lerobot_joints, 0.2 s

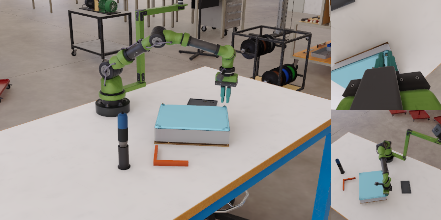R joints -16 50 29 61 -48 87 -101, 472 282 112, 0 0 -100, 88 47 0, 13. Camera 1523 -1155 803, -65 65 -39, 71 71 0
{"j1.pos": -16.1, "j2.pos": 50.4, "j3.pos": 29.1, "j4.pos": 61.3, "j5.pos": -48.5, "j6.pos": 87.3, "j7.pos": -100.8, "grip.pos": 13}

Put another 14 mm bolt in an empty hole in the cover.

{"j1.pos": -17.0, "j2.pos": 50.4, "j3.pos": 27.3, "j4.pos": 60.6, "j5.pos": -47.1, "j6.pos": 87.6, "j7.pos": -91.7, "grip.pos": 18}
